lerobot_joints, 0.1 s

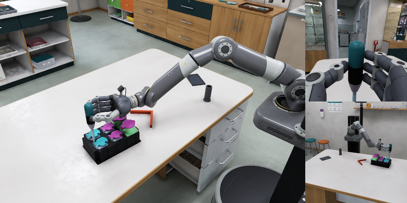R joints -31 61 20 72 120 49 -84, 640 721 241, 31 95 1, 95 -31 -1, 29, tips 0 -28 176, 30 25 178, 0 25 178, -30 25 177. Torso joints 680. Base. Camera -129 1197 915, 55 -61 -57, -74 -67 1
{"j1.pos": -31.0, "j2.pos": 61.1, "j3.pos": 19.9, "j4.pos": 72.0, "j5.pos": 119.5, "j6.pos": 49.2, "j7.pos": -83.7, "grip.pos": 19, "thumb_x.pos": 0.0, "thumb_y.pos": -27.9, "thumb_z.pos": 175.5, "index_x.pos": 30.3, "index_y.pos": 24.7, "index_z.pos": 177.5, "middle_x.pos": 0.0, "middle_y.pos": 24.9, "middle_z.pos": 177.7, "ring_x.pos": -30.3, "ring_y.pos": 25.2, "ring_z.pos": 177.2, "t1.pos": 680.0, "forward.pos": 0.0, "left.pos": 0.0, "turn_left.pos": 0.0}

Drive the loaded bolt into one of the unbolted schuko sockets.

{"j1.pos": -30.9, "j2.pos": 60.9, "j3.pos": 19.9, "j4.pos": 72.6, "j5.pos": 119.7, "j6.pos": 49.5, "j7.pos": -84.1, "grip.pos": 10, "thumb_x.pos": 0.0, "thumb_y.pos": -4.1, "thumb_z.pos": 167.0, "index_x.pos": 30.3, "index_y.pos": 10.9, "index_z.pos": 172.8, "middle_x.pos": 0.0, "middle_y.pos": 10.9, "middle_z.pos": 172.9, "ring_x.pos": -30.3, "ring_y.pos": 12.8, "ring_z.pos": 172.6, "t1.pos": 679.9, "forward.pos": 0.0, "left.pos": 0.0, "turn_left.pos": 0.0}
